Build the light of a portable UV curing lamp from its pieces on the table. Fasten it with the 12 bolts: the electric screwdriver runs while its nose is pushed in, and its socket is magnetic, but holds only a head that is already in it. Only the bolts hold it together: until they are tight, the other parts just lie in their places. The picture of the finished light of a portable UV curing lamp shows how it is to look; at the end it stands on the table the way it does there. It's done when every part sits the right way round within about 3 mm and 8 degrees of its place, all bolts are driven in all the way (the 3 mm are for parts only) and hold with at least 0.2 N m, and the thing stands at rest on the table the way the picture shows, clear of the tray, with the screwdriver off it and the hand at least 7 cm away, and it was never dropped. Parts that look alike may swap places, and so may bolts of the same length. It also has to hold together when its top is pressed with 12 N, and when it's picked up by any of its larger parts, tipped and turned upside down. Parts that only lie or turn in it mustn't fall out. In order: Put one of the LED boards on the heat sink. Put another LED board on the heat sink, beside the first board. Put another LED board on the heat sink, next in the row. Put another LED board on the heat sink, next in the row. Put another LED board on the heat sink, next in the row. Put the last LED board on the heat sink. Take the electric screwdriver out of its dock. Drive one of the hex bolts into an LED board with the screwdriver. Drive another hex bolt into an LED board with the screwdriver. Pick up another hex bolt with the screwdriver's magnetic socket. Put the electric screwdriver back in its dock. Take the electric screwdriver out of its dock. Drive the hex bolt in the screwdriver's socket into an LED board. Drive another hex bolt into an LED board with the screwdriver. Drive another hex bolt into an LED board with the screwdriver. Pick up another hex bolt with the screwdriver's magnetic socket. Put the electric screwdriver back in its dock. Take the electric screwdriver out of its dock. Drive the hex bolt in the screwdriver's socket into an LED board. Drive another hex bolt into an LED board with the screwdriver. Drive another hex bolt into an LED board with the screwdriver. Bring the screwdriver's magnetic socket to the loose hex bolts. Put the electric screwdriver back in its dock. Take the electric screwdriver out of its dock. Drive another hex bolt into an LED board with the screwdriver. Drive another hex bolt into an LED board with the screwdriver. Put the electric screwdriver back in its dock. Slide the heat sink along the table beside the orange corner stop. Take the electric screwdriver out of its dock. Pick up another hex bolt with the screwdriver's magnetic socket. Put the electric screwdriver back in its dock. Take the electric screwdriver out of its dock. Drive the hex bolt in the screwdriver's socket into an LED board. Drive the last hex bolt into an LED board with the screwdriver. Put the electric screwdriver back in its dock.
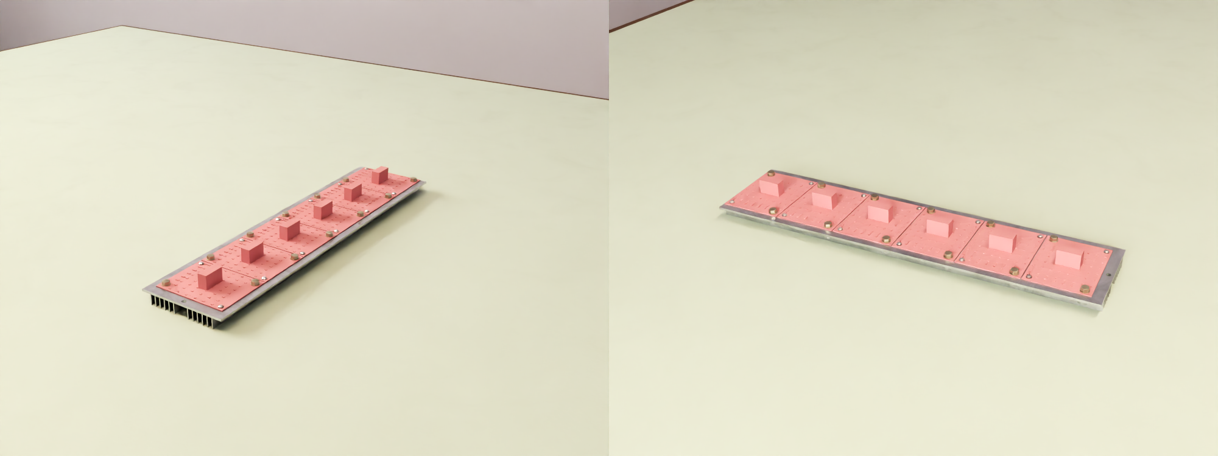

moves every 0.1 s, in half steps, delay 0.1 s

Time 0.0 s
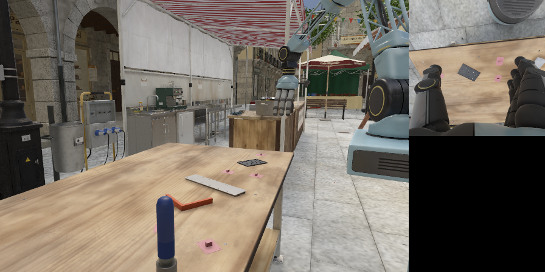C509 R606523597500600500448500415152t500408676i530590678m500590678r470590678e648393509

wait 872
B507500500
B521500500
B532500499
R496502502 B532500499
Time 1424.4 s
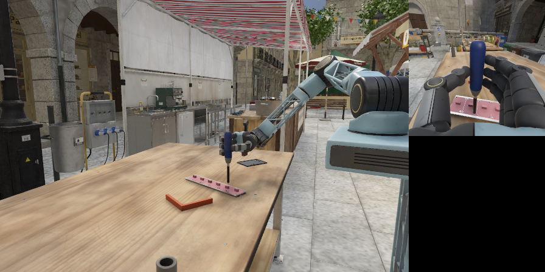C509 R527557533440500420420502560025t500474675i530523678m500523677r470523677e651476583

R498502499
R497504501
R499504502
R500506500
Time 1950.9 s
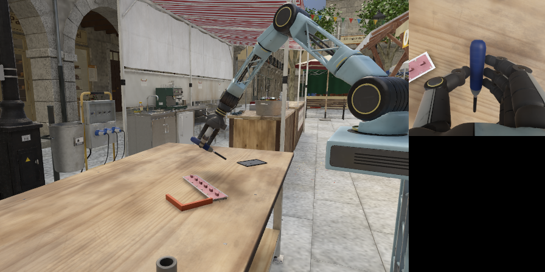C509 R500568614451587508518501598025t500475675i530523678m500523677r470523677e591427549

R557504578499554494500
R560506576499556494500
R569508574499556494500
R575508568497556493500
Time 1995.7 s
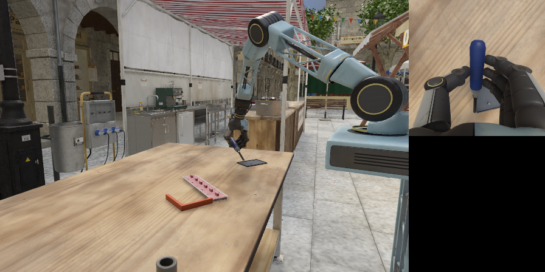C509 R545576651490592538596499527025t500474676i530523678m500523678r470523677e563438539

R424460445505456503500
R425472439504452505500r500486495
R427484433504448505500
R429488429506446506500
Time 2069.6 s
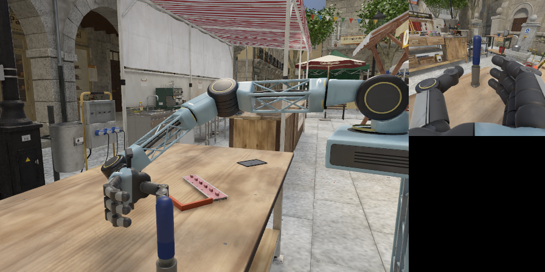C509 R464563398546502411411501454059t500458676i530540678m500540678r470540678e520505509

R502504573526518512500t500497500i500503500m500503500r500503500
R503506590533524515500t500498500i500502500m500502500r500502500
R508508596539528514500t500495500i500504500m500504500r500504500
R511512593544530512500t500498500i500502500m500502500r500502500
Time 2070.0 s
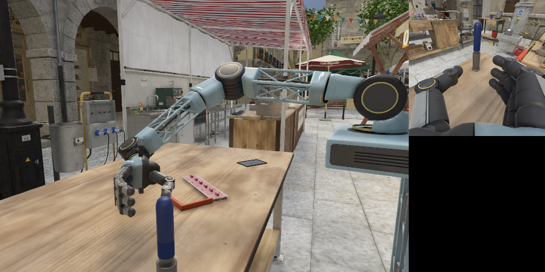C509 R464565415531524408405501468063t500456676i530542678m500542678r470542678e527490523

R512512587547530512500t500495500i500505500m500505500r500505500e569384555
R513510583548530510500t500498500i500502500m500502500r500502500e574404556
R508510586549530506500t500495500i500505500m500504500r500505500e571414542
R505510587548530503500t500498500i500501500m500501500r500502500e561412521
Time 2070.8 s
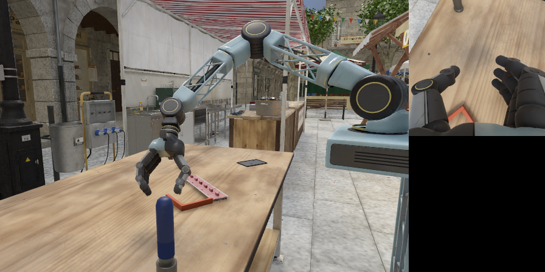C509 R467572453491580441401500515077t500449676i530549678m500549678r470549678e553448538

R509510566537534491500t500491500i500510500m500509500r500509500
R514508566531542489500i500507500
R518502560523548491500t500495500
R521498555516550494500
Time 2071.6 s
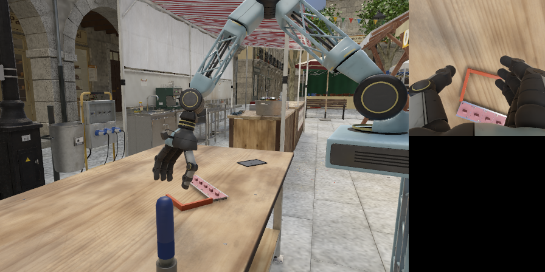C509 R475574479477595480433500575095t500440676i530558678m500558678r470558678e558416507

R522498550507556493500
R523498549507556490500
R520496549505556489500
R520498549504554491500
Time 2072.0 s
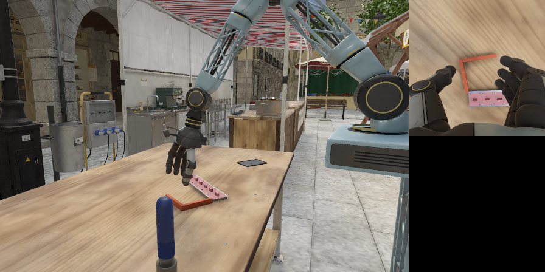C509 R480573491477597493469499595095t500439676i530558678m500558678r470558678e559410493

R519500551504554491500
R519500551502556489500
R519502548500556488500e484506456
R516504549500554488500
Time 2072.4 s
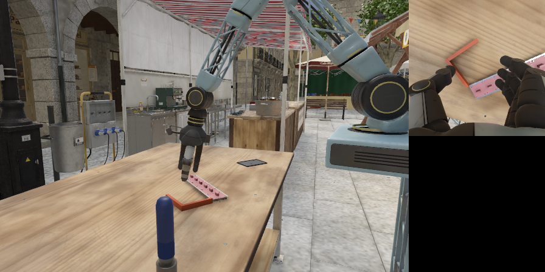C509 R484573502482598502510499599095t500439676i530558678m500558678r470558678e557408483

R516504549500554488500
R519502548499554490500
R520500549498554492500
R521500552497554491500
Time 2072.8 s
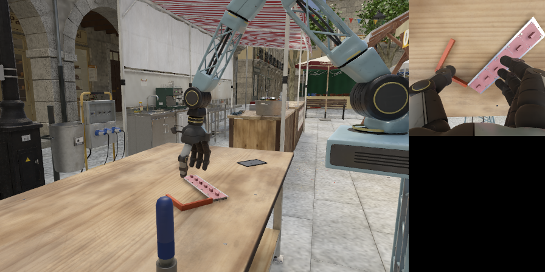C509 R488574513492599506549499587095t500439676i530558678m500558678r470558678e554411477

R521502552496554492500
R521504552494552494500e486514515
R523512549494546494500
R520524542496536495500
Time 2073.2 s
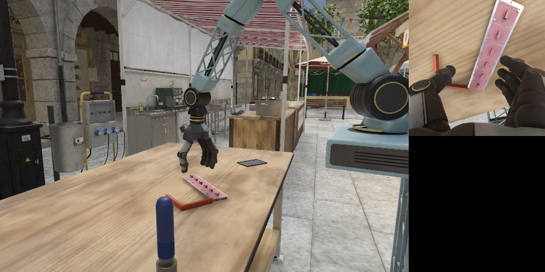C509 R493574524499600504579498561095t500439676i530558678m500558678r470558678e550414477

R518536531498526496500
R520544525497518498500
R517542518498512499500
R514536512500508500500
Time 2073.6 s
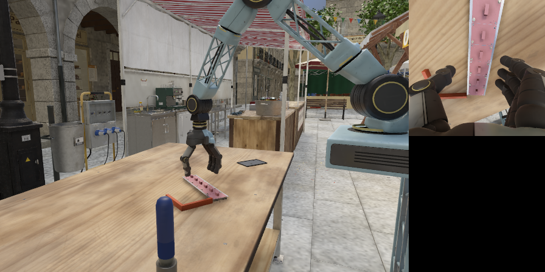C509 R497582531502600501589498545095t500439676i530558678m500558678r470558678e546419482

R508520505
R507508504
R503500502500500500500
hold
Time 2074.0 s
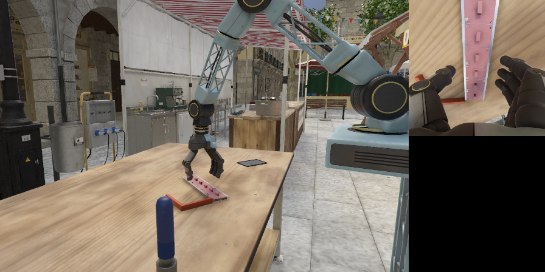C509 R499586532502600501590498543095t500439676i530558678m500558678r470558678e544422485

R500500500
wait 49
R500502500
R500508500
R502518501
R502534501
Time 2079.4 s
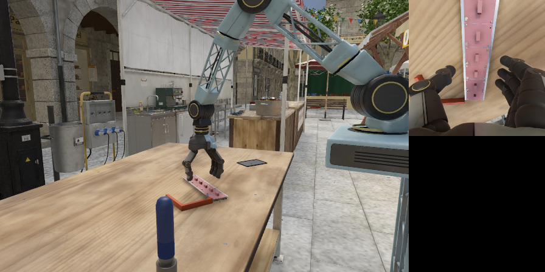C509 R499587532502600501590498543095t500439676i530558678m500558678r470558678e543422485

R500544500
R500540500
R498526499
R501514498
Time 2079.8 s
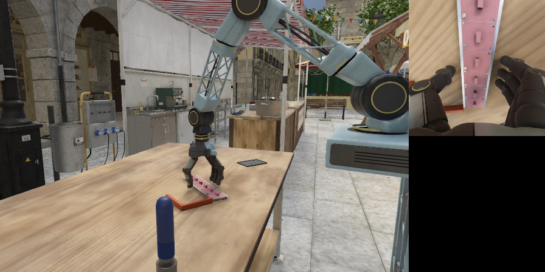C509 R499595532502600501590497543095t500439676i530558678m500558678r470558678e540428487

R501506498
hold
hold
hold
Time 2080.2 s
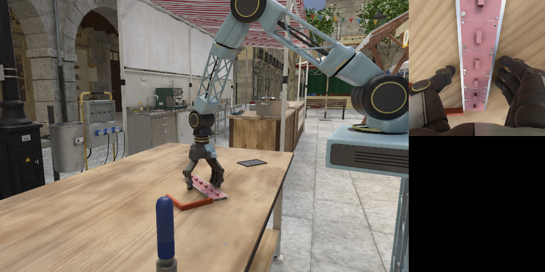C509 R499597532502600501590498543096t500439676i530558678m500558678r470558678e539429488

Rt500503500i500498500m500497500r500497500
Rt500506500i500495500m500494500r500494500
hold
Ri500495500m500494500r500494500
Ri500495500
Rt500503500
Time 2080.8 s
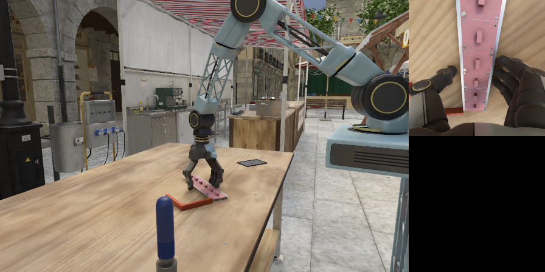C509 R499597532502600501590498543085t500443676i530552678m500551678r470551677e539429488

Rt500505500
Rt500502500i500499500
Rt500505500i500498500m500497500r500497500
Rt500509500i500496500m500495500r500495500
R500502500t500508500
Rt500510500i500495500m500494500r500494500
Rt500509499i500495499m500494500r500494500
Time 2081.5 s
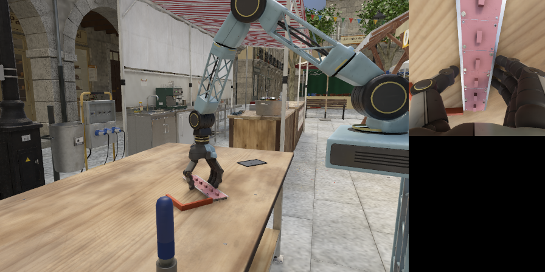C509 R499597532502600501590498543075t500449676i530547678m500547678r470547678e539428488

Rt500510499i500494499m500493500r500493500
Rt500510499i500493499m500493499r500493499
Rr500493500
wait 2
Ri500495500m500494500
hold
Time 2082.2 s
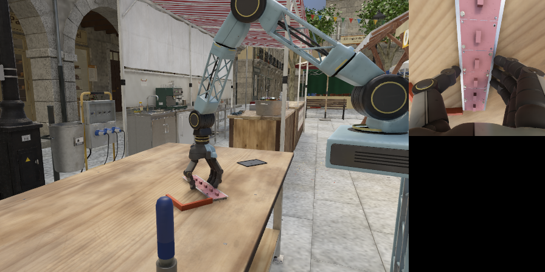C509 R499597532502600501590498543069t500452675i530544678m500544678r470544678e539429488

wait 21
Rr500493499
hold
hold
hold
hold
hold
hold
hold
hold
hold
hold
hold
hold
hold
hold
R499502502
R496502507
R492502512m500494499
R487502516
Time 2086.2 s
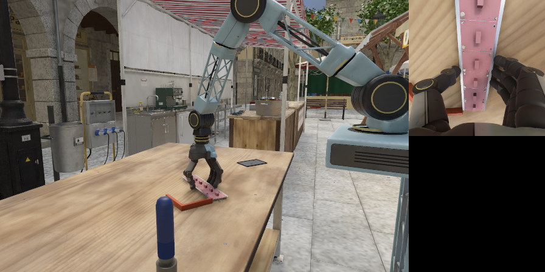C509 R499597532502600501590498543069t500452675i530544678m500544678r470544678e539429488

R483502515
R475504505
R468506494t500503500i500497500m500496500r500496499
R462508485t500500501
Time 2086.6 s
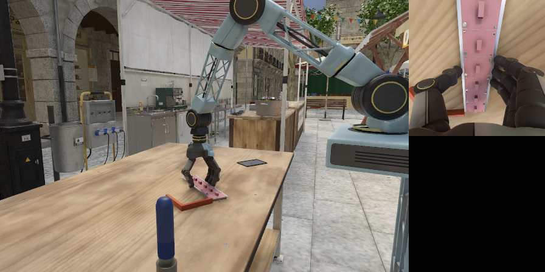C509 R496596535503600501590497543065t500456675i530544678m500544678r470545678e538430488

R462508482t500499500m500496500r500494500
R459510478r500494500
R460512476t500501500i500499500m500496500
R456512476t500502500i500497500m500493500r500490500
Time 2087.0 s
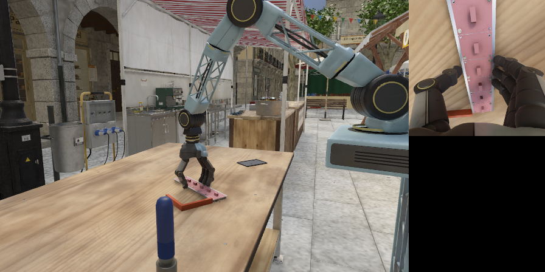C509 R489595532504600502590495543068t500455675i530544678m500547678r470549678e535433484

R454514472t500502500
R503502502500500500500t500503500i500496500r500486500
R516502508t500503499m500490499
Rt500504499i500497499
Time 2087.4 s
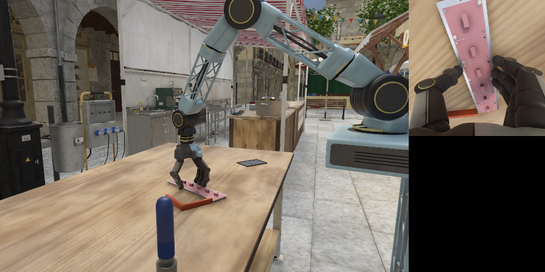C509 R486595530506600503589493544063t500455676i530541678m500541678r470547678e533435480

Rt500509499i500497499m500497500
R502504501t500511499i500497499m500497500r500491499
R502502501
Rt500508499
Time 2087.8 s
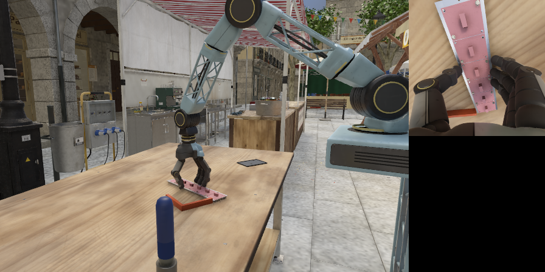C509 R486595530505600502590495544062t500455676i530538677m500540678r470546679e534434481

Rt500506499m500496499r500490499
Rt500504500i500501501m500497500r500491499
Rt500503500m500498500
Rt500502500i500502501r500492499
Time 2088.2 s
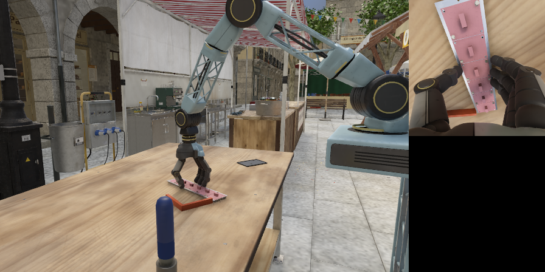C509 R486595530504600502590496544061t500455676i530538678m500539678r470545679e534433482

R500504500t500502500m500499500r500493499
Rt500502500
Rt500502500i500501500
hold
hold
hold
Rt500503500
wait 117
R498502499
R498496499t500499500i500504500m500504500r500497499
R498492499i500505500m500505500r500499499
Rt500494500i500509500m500509500r500503499
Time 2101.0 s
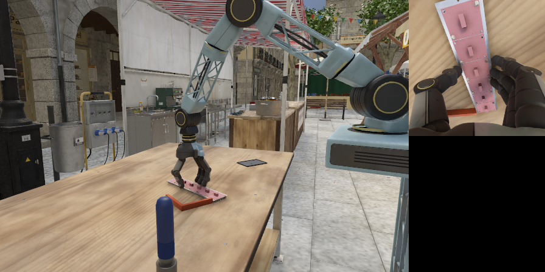C509 R486594530504600502590495544063t500455676i530541678m500540678r470545678e534433482

Rt500491500i500510500m500511500r500508500
R499498502t500488500i500512500m500512500r500512500
Rt500488500i500512500m500512500r500513500
Rt500490500i500510500m500510500
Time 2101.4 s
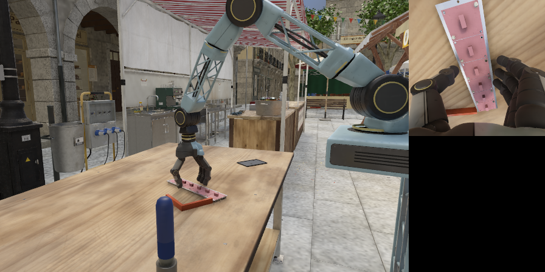C509 R486594530504600502590495543084t500446676i530553678m500553678r470554678e535433481

hold
Rr500501500
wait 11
R501500498
hold
R505500496499494502500
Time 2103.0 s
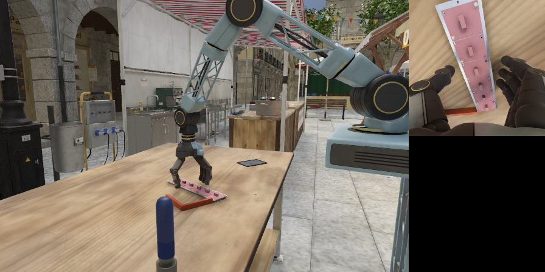C509 R486594530505600502590495543099t500438676i530560678m500560678r470560678e534433481

R511502490499484502500
R517504485500474500500
R519504482500470500500
R515502484500472500500
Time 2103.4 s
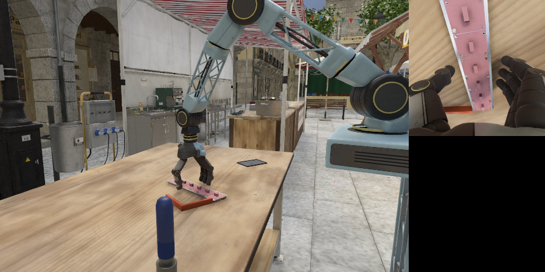C509 R488594528504600502585496553099t500438676i530560678m500560678r470560678e536431482

R511502490500480500500
R503500495500490500500
R501500498
hold
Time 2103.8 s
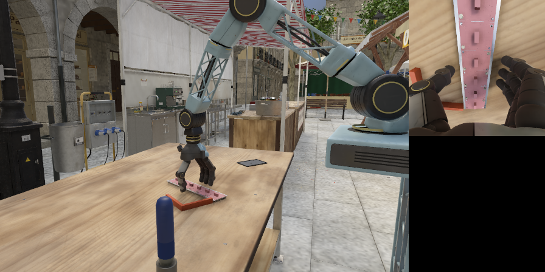C509 R490595526503600503576496565099t500438676i530560678m500560678r470560678e537429483

hold
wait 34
R500502500
R502504501
R502508501
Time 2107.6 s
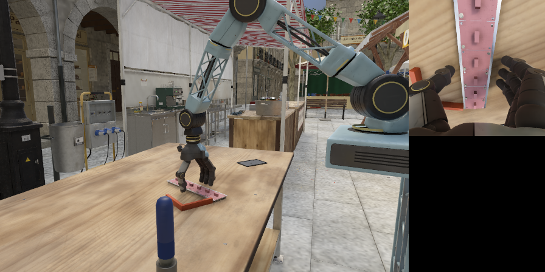C509 R490595526503600503576496565099t500438676i530560678m500560678r470560678e537429483

R500510500
R501508498500498500500
R503506499
R502500501t500499500
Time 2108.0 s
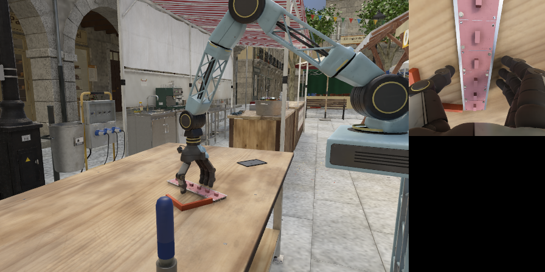C509 R491596526503600503575496566099t500438676i530560678m500560678r470560678e537430484

hold
hold
hold
hold
hold
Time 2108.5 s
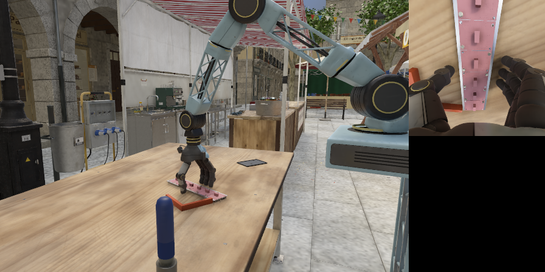C509 R491596526503600503575496566100t500437676i530560678m500560678r470560678e537430484

hold
hold
hold
hold
hold
hold
hold
Rt500500501
hold
hold
hold
hold
hold
Rt500500499
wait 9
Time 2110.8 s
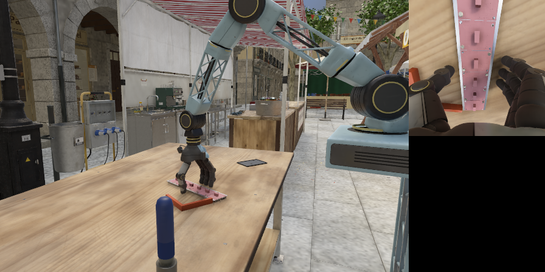C509 R491596526503600503575496566100t500437676i530560678m500560678r470560678e537430484

hold
Rt500500501
hold
hold
hold
hold
hold
hold
hold
Rt500500499
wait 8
Rt500500501
hold
hold
hold
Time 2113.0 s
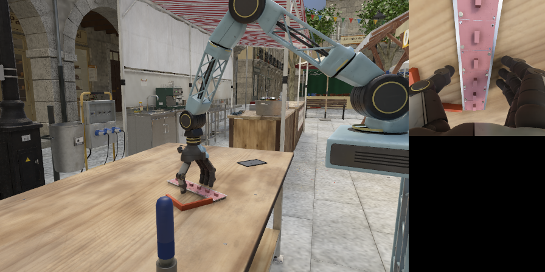C509 R491596526503600503575496566100t500437676i530560678m500560678r470560678e537430484

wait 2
R502502501499500502500
R502504501497500505500
hold
Rt500500499
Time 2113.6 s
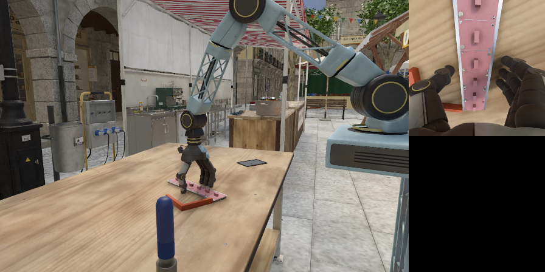C509 R491597526501600501575498566100t500437676i530560678m500560678r470560678e538430486

hold
Rt500502499i500498500m500499500r500498500
Rt500505500i500495500m500495500r500495500
Rr500495500
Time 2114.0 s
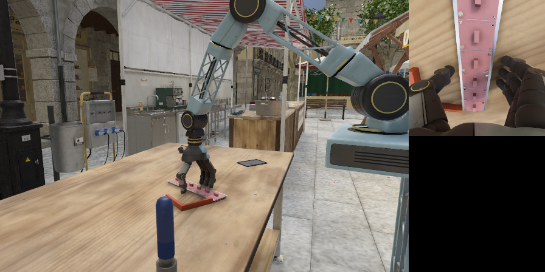C509 R491597526501600501575499566100t500438676i530560678m500560678r470560678e538430487

Ri500496500m500495500r500496500
Rt500503500
Rt500499500m500499500
Rt500504500i500497500m500497500r500497500
Rt500508500i500494500m500495500r500494500
R500502500t500510500i500494500m500494500r500494500
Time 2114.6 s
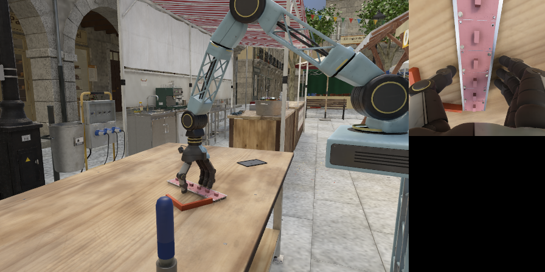C509 R491597526501600501575499566090t500441676i530555678m500555678r470555678e538430487

Ri500497500m500497500r500497500
Rt500497500i500504500m500503500r500504500
Rt500494500r500505500
Rt500493500m500504500r500506500
